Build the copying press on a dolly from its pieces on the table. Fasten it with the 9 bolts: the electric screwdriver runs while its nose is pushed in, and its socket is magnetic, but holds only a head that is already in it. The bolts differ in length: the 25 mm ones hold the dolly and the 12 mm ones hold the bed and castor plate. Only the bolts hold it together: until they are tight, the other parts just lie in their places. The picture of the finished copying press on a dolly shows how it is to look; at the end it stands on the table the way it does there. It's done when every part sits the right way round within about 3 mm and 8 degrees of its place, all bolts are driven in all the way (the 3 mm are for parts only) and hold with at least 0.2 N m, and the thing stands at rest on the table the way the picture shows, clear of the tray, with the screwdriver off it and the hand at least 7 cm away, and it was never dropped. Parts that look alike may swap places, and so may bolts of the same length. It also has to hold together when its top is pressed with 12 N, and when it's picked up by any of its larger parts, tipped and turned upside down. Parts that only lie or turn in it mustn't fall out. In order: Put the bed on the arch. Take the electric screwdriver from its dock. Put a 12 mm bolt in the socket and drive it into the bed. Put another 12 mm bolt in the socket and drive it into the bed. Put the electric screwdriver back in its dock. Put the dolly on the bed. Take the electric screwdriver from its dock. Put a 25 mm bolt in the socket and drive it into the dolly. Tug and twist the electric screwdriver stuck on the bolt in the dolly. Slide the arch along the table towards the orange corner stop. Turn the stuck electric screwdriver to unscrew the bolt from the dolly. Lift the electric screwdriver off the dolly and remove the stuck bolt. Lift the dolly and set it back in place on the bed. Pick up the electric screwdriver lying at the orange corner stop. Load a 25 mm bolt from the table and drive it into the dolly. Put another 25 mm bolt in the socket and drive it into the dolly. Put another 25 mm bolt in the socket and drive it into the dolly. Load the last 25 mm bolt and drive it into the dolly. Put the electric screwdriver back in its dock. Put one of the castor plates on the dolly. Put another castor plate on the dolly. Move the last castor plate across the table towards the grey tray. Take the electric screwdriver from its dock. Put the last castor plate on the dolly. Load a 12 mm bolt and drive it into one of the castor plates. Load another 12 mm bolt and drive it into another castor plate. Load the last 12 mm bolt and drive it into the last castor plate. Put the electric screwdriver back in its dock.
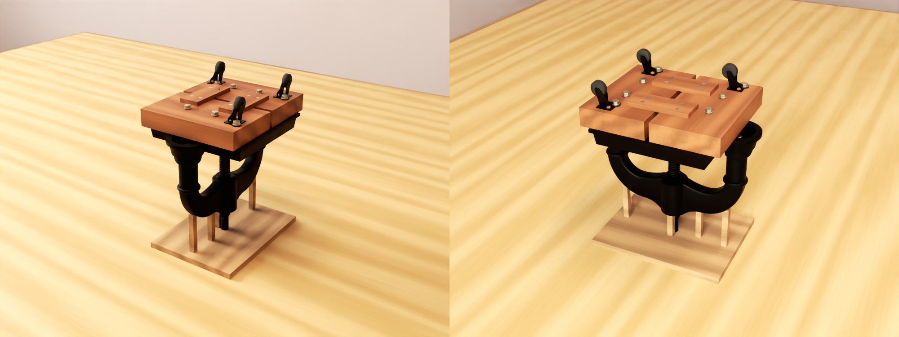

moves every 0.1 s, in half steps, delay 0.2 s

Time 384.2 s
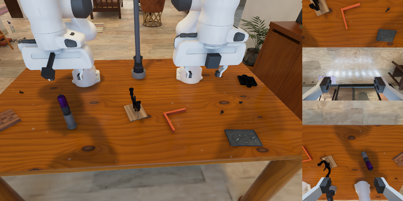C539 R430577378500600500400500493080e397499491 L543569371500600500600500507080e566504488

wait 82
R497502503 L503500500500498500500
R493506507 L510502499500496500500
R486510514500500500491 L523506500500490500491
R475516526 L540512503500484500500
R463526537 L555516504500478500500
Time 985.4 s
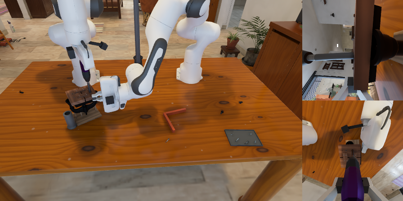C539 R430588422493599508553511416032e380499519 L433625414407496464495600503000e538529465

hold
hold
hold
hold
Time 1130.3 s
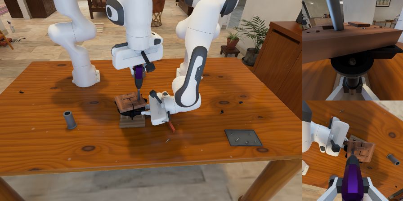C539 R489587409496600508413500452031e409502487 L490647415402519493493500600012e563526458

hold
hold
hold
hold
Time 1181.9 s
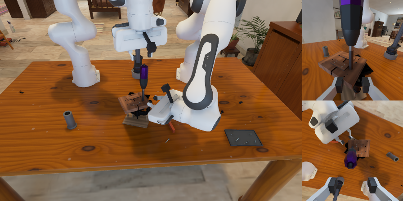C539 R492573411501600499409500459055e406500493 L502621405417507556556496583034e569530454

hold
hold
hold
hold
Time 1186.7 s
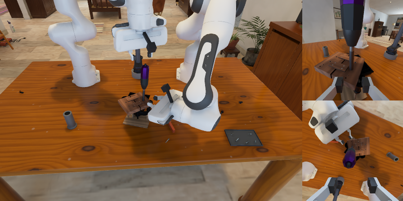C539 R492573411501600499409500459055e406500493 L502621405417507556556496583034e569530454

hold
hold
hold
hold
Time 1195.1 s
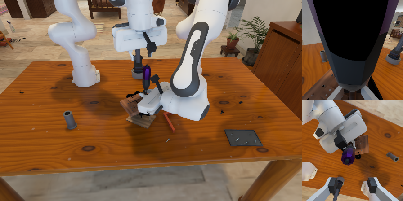C539 R492573411501600499409500459055e406500493 L492615411418510556556496583010e565524460

hold
hold
hold
hold
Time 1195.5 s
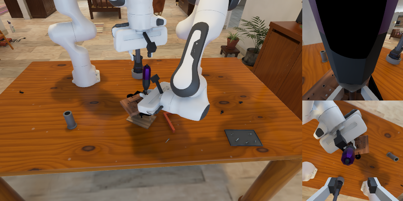C539 R492573411501600499409500459055e406500493 L492615411418510556556497583010e565524460

L496498501500496497500
L496498501500492497500
L496498501500486497500
L496500501500478497500
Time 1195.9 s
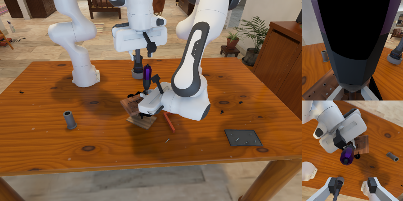C539 R492573411501600499409500459055e406500493 L492615411416511553554498584010e566523460

L496498501501474499500
L496498501501472499500
L494498503501472499500
L496498504503472497500
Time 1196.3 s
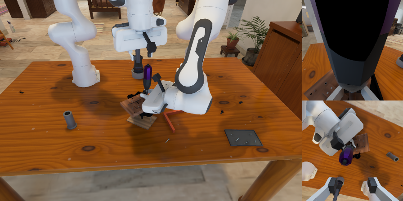C539 R492573411501600499409500459055e406500493 L492615410409511540540498592010e566520464

L496498504504472499500
L496498504503472500500
L496498501501472499500
L494498500501472499500
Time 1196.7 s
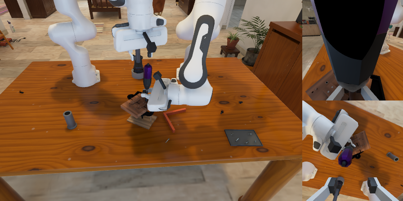C539 R492573411501600499409500459055e406500493 L492614410403511519519498598010e566515469

L494498500501472501500
L496498501503472500500
L494498503501472499500
L494498503500472500500
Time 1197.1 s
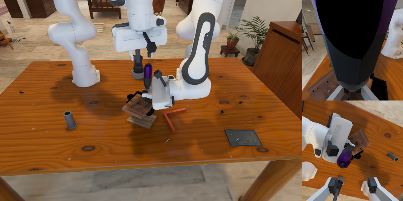C539 R492573411501600499409500459055e406500493 L492614409401511495495498600010e566510476

L494498500500472500500
L494498500503472500500
L494498503503474500500
L496498501501480501500
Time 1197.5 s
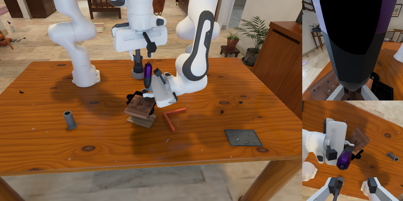C539 R492573411501600499409500459055e406500493 L492614409403511477477499597010e565508480

L496500501501488501500
hold
hold
hold
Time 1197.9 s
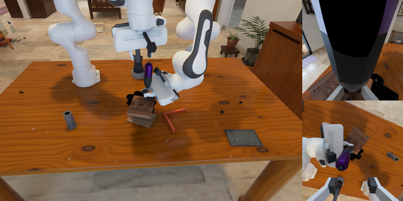C539 R492573411501600499409500459055e406500493 L493615409407512465464499593010e564506483

hold
hold
hold
hold
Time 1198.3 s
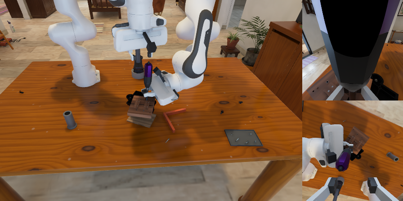C539 R492573411501600499409500459055e406500493 L493615409407512465464499593010e564506483

hold
hold
hold
hold
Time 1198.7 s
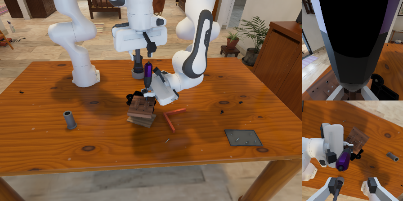C539 R492573411501600499409500459055e406500493 L493615409407512465464499593010e564506483

L493496501501500501500
hold
L493498501
hold
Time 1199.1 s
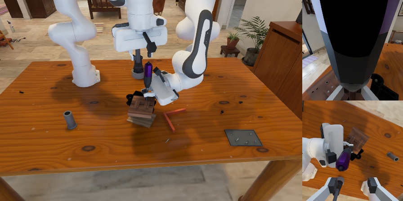C539 R492573411501600499409500459055e406500493 L492615409407512464464499593010e564506483

hold
hold
hold
hold
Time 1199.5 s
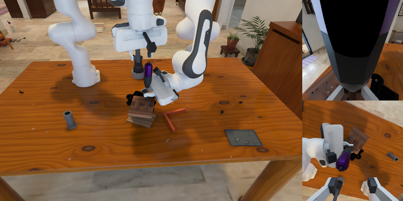C539 R492573411501600499409500459055e406500493 L493615409407511464464499593010e563506483

hold
hold
hold
hold
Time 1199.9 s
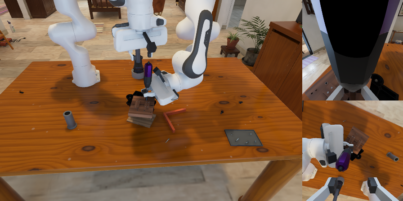C539 R492573411501600499409500459055e406500493 L493615409407511464464499593010e563506483

hold
hold
hold
hold
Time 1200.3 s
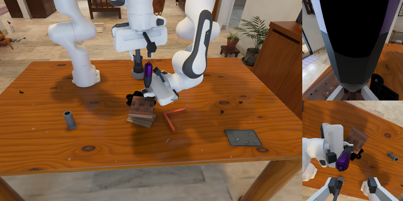C539 R492573411501600499409500459055e406500493 L492615409407511464464499593010e563506483

hold
hold
hold
hold
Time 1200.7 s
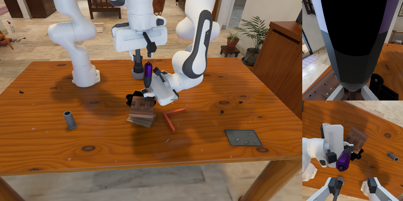C539 R492573411501600499409500459055e406500493 L492615409407511464464499593010e563506483

hold
hold
hold
hold
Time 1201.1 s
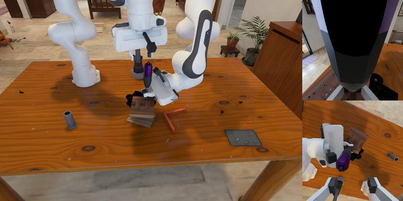C539 R492573411501600499409500459055e406500493 L492615409407511464464499593010e563506483

hold
hold
hold
hold
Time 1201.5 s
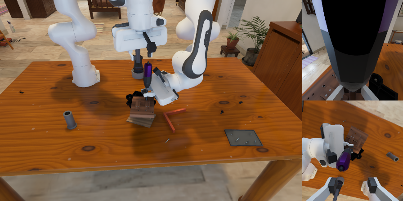C539 R492573411501600499409500459055e406500493 L492615409407511464464499593010e563506483

hold
hold
hold
hold
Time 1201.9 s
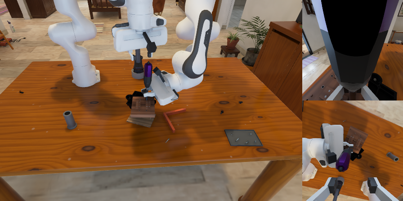C539 R492573411501600499409500459055e406500493 L492615409407511464464499593010e564506483

hold
hold
hold
hold
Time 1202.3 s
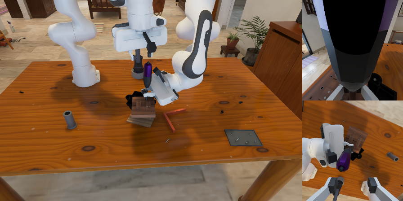C539 R492573411501600499409500459055e406500493 L492615409407511464464499593010e563506483

hold
hold
hold
hold
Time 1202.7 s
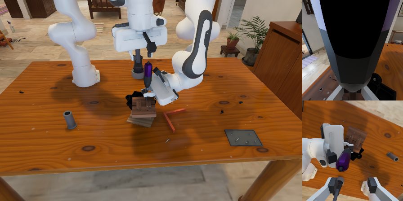C539 R492573411501600499409500459055e406500493 L492615409407511464464499593011e563506483

L494498500503500500523
hold
L494496500
hold
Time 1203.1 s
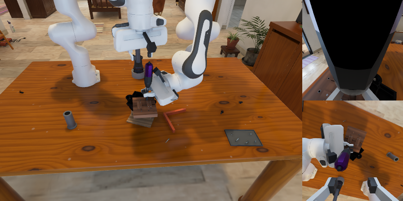C539 R492573411501600499409500459055e406500493 L492615409407512464464498593013e563506483

hold
hold
hold
L500500500
